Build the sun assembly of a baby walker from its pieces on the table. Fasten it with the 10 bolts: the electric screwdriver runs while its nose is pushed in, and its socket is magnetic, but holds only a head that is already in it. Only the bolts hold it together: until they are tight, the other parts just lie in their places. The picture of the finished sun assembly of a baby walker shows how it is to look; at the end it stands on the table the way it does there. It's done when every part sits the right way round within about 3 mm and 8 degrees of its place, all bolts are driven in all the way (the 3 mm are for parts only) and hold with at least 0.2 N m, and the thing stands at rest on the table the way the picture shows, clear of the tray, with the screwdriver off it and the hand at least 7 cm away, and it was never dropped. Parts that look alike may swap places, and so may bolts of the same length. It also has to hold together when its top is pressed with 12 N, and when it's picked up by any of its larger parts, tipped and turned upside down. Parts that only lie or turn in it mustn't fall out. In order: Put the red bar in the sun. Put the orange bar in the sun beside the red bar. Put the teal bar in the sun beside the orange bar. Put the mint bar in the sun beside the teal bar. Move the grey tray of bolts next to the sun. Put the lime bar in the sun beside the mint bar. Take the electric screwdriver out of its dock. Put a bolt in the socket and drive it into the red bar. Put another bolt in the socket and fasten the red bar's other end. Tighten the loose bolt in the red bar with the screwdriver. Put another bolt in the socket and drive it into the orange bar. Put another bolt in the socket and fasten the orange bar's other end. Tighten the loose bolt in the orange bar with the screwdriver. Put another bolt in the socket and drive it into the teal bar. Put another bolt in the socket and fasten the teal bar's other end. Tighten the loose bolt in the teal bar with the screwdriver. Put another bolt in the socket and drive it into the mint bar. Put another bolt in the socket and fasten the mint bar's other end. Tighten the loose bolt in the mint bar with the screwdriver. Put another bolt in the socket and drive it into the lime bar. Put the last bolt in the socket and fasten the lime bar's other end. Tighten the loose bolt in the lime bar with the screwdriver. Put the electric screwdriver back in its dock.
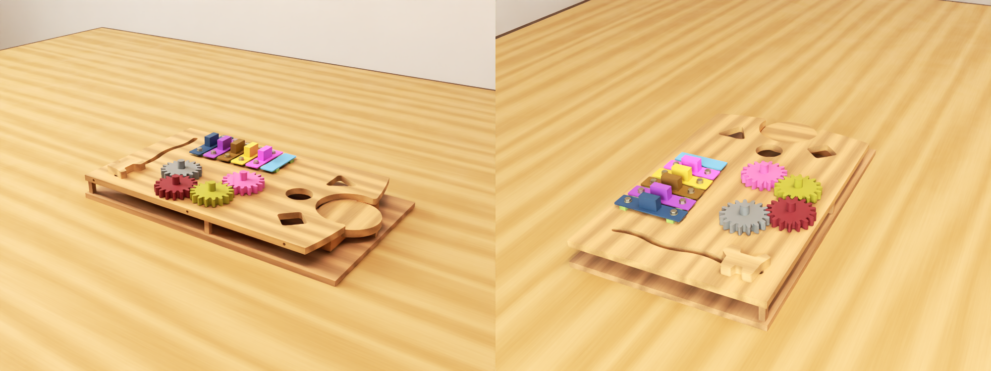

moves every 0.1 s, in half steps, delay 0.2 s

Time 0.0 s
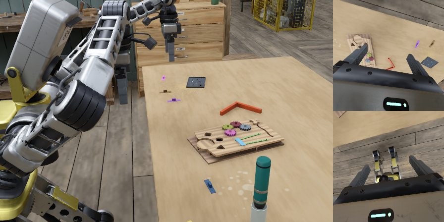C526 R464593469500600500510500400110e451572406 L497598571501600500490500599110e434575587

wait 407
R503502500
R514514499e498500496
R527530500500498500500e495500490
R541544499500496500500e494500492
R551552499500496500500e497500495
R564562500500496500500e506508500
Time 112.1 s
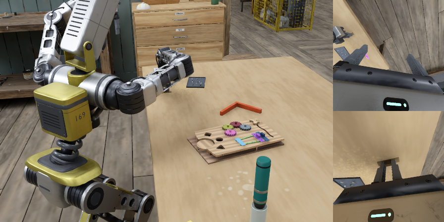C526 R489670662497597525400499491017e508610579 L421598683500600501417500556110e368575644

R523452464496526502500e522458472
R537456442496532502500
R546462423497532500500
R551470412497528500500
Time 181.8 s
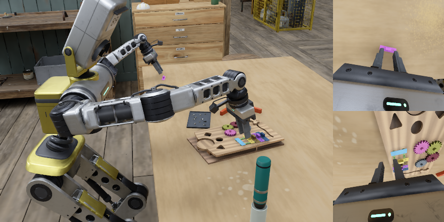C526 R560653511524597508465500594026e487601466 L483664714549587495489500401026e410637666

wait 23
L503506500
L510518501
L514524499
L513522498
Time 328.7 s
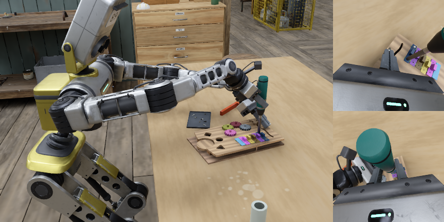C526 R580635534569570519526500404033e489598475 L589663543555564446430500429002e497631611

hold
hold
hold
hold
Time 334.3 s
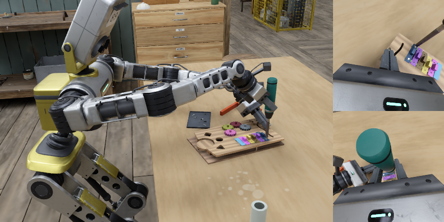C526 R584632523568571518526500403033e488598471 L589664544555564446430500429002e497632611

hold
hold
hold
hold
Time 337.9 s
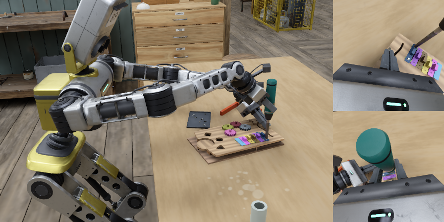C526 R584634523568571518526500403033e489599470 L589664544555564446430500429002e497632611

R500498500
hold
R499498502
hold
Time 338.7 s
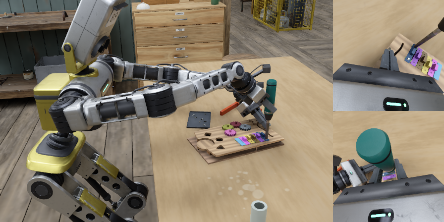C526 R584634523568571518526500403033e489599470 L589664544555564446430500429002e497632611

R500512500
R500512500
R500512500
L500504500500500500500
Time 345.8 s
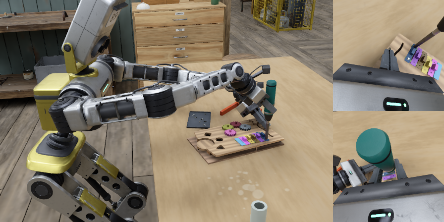C526 R584634523569570519526500403033e488599470 L589664544555564446430500429002e497632611

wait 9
R499500502502498501500
R499500502502494501500
R500500503500492500500
R499500502502492501500
R500498500502494501500
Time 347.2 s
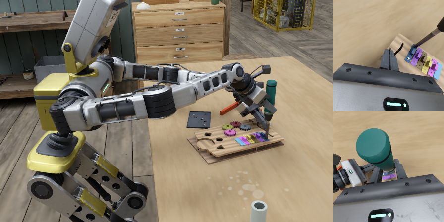C526 R584634523568570521530500404033e488600469 L589664544555564446430500429002e497632611

R502498501
R500494503
R500492503
R500486503
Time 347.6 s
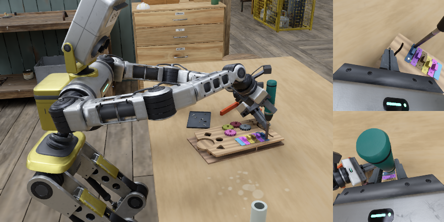C526 R584635523567571523532500405033e488600469 L589664544555564446430500429002e497632611

R499482502
hold
hold
R501500498
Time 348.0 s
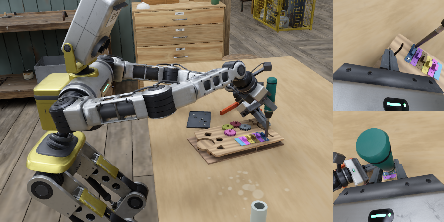C526 R584632524567571523532500405033e488599469 L589664544555564446430500429002e497632611

hold
L498490499
L494470498
L476452497
L449448498
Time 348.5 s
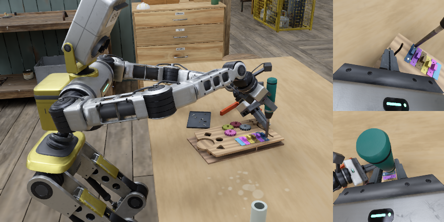C526 R584633524567571523532501405033e488600469 L589661543555564446430500428002e497631611

L425458498
R500496500 L412472497500502500500
R497482500 L412484497e478492558
R495464503 L419490498
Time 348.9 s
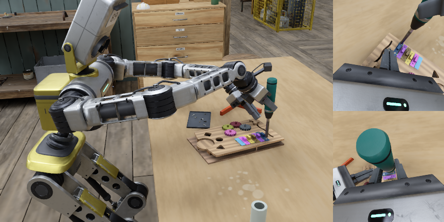C526 R584632524567571523532500405033e488600470 L574652543555564446430501429002e494628624

R477450517500498500500 L429490499
R458444535498494499500 L438488501499504502500
R441444549498494499500 L451492513493516499500
R431448557500496500500 L462498528486528498500
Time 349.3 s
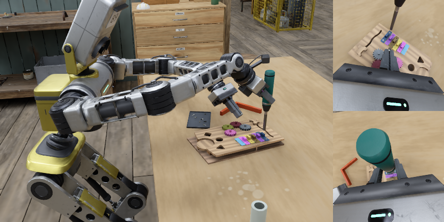C526 R579623528567570524534500406033e487595469 L558650542554563445429500430002e490627633

R426456563500496500500 L464500541483532495500
R424460566500496500500e486456509 L462500549481532494500
R422464568 L460500555480532493500
R419470568500496500500 L457500558480532493500
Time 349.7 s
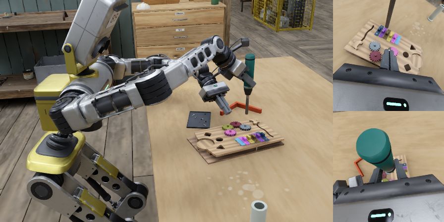C526 R563613541566570526537500407033e484586470 L549650551542555428415495447002e480630645

R419476568 L458502557480530493500
R421478563500496500500 L461500551480530493500
R427484559500496500500 L460498542479530490500
R438492552500496500500 L463496534479530490500
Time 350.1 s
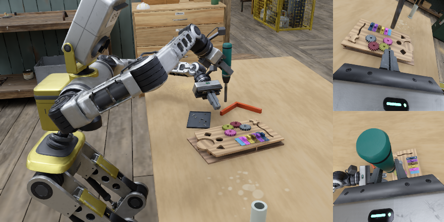C526 R546608556566570527539499408033e481578475 L540650563527541413405494468002e468635654

R450508542502494501500 L469496518477530490500
R464520529 L475498505477528490500
R481524515500496500500 L484500491481524491500
R493520508 L489502485487518494500
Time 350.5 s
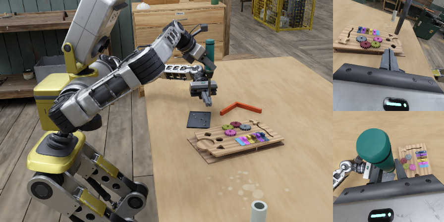C526 R534609565564571530542500409033e480576479 L533649568509524403401498490002e464642654

R500514500 L495502485491510498500
R500508500 L498502490
R501504498 L500500494
R500502500 L500500494
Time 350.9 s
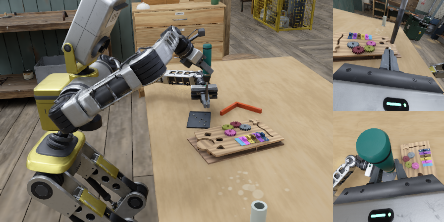C526 R534613566564571530543500410033e481577479 L532650565501517401400500499002e466645651

hold
hold
hold
hold
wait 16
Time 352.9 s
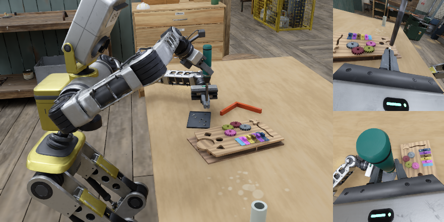C526 R534613566564571530543500410033e481577479 L532650565501517401400500499002e467645651

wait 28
R500502500
R502506501
R502508501
R500506500
R500504500
hold
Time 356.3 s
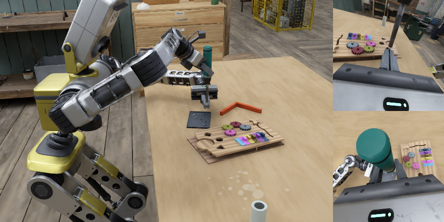C526 R534615566564571530543500410033e482578479 L532650565501517401400500499002e467645651

R499500502
R497500500
R498500499
hold
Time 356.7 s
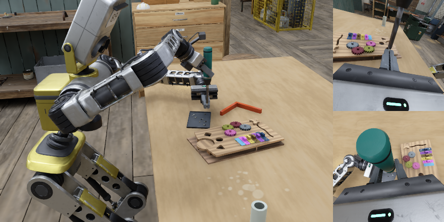C526 R534615566564571530543500410033e482578479 L532650565501517401400500499002e467645651

R500500500
R500500500
hold
R500500500
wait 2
R498502499
R499502502
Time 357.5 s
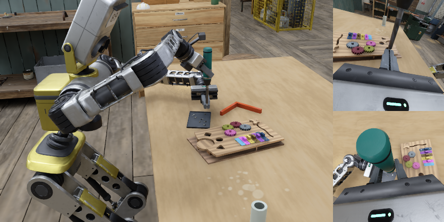C526 R534616566564571530543500410033e482578479 L532650565501517401400500499002e467645651

R499504502
R499508502
R499512502
R500514500
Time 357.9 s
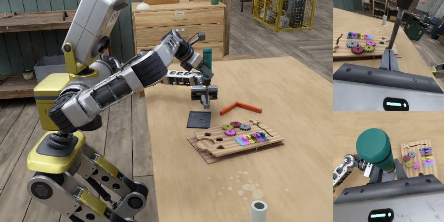C526 R534616566564570530543499410033e482578479 L532650565501517402400500499002e467645651

R500514500
hold
R500506500
R500500500
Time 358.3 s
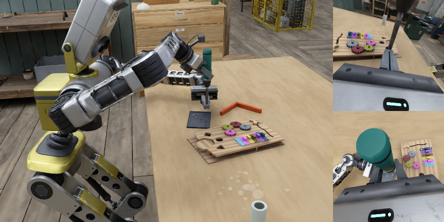C526 R534618566564570530543499410033e482579479 L532650565501518402400500499002e467645651

R500496500
R498496499500502500500
R500498497
hold
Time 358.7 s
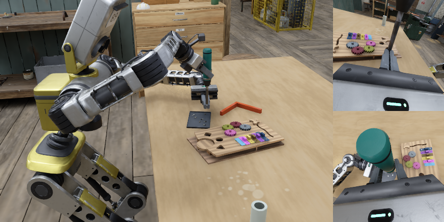C526 R534616566564570530543500410033e482579479 L532650565501517401400500499002e467645651

hold
R500498500
hold
hold
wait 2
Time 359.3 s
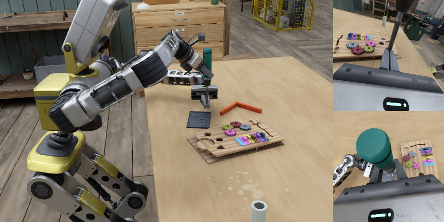C526 R534616566564570530543500410033e482579479 L532650565501517401400500499002e467645651

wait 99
L499500502500500500514
hold
L500500500
hold
hold
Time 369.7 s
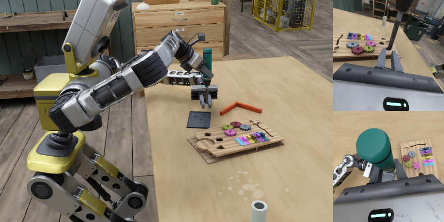C526 R534616566564570530543500410033e482579479 L532650565501517401400500499016e466645651

R498492499
R498484499
R504474495 L499498507502500501500
R509466489500502500500 L500496521503500503500
R521470479500506500500 L500498524509498508500
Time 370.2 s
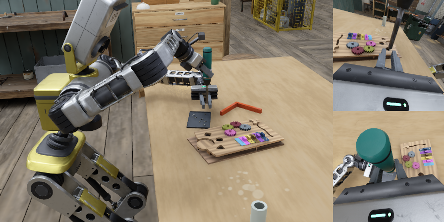C526 R534614566564570530543500410033e481578479 L532650565501517401400500499016e466645651

R536480468500506500500 L500504516520496517500
R547490459500506500500 L499508510526494522500
R551496451500506500500 L499508510526492525500
R550502448501504498500 L496508510526490525500
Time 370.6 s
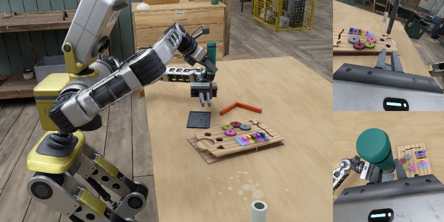C526 R540609560565571528539500408033e481578477 L532650569501527404401491496016e466640653

R550508448501504498500 L496508507526490522500
R550512448500504500500 L496508507526490522500
R549512450500504500500 L496510507526488522493
R549514450500504500500 L496512507526486522500
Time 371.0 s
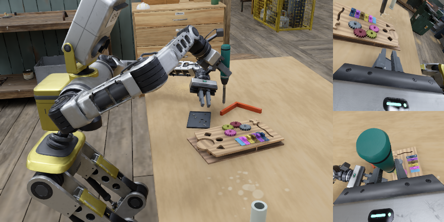C526 R551611549566571526536500407033e482582471 L531652571501545411404474485016e468634655

R549514453500504500500 L493512508527486521500
R549518453500504500500 L493512508525486520500
R549520453500504500500 L493512508525484520500
R547522456501504498500 L493512508525482520500
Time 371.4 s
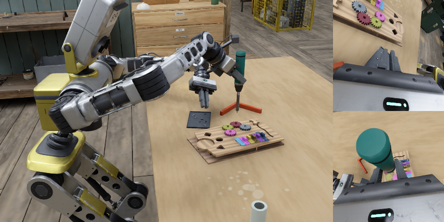C526 R563614538566571524533500406033e484587468 L530654573501562422412463469007e470630655

R544520459501504498500 L496512507527482518500
R541522462500506500500 L495510506525482517500
R536524465 L493510508525480517500
R526526470500504500500 L495512509527480515500
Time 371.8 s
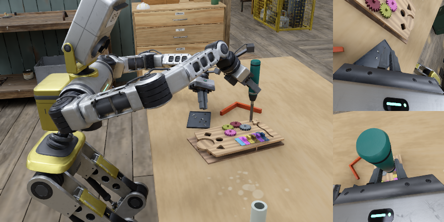C526 R573619529567571522530501405033e486592467 L529657574501576435423459451007e472627653

R520528475501506498500 L495512506526480512500
R512530484e501508496 L495512506526478512500
R507528492500502500500 L495512509525476511500e516482488
R503520497 L495512506525476511500
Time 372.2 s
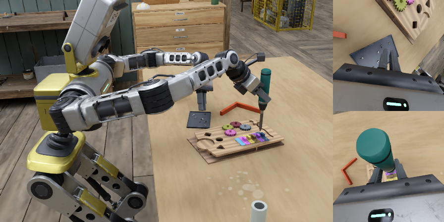C526 R579627522568571519527501404033e486595466 L528660576501589454439464429007e476624651

R500512500 L495512506526476510500
R498508499 L496514507525476508500
R497502500 L496512507526476507500
R499502502 L496510507526476507500
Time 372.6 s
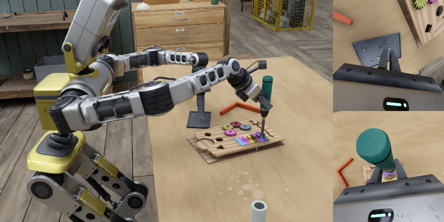C526 R580631522568571519526501404033e487596466 L527663577501595469454473415007e480621648

R500502500 L498508506526476504500
L498508506526476504500
R498498499 L498508506527476502500
L498510506520480502500
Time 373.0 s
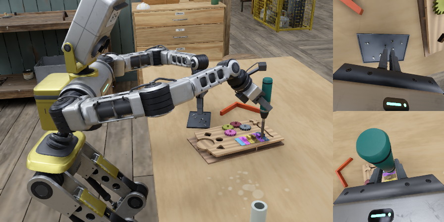C526 R580632522568571519526501404033e487596466 L526665579501599488472489405007e484619642

R500498500 L497514503
L499514502
L500510500500500500500
L500506500
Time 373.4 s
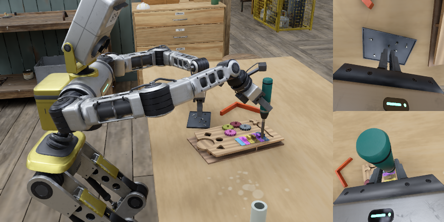C526 R580632522568571519526501404033e487596466 L526668580500600500483500401007e486619640

L500504500
hold
L500502500
hold
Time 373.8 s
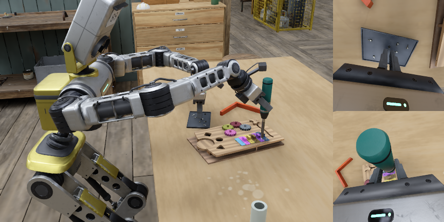C526 R580632522568571519526501404033e487596466 L526669580500600500483500401007e486619640

hold
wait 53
R500500500 L500502500
R498502499 L500506500
R498502499 L500508500500498500500
